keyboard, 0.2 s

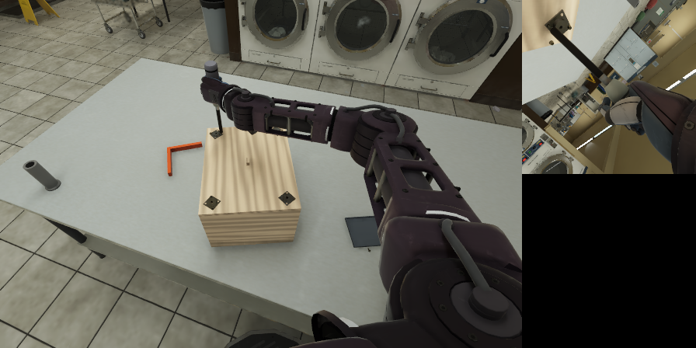R -110 363 603, 7 8 99, -99 13 6, 0, tips 30 53 86, 17 30 59, 5 29 59, -7 25 55, -17 25 54. Base. Head -26 51. Camera 700, 0 78 62, 100 0 0

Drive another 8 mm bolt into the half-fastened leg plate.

> f1
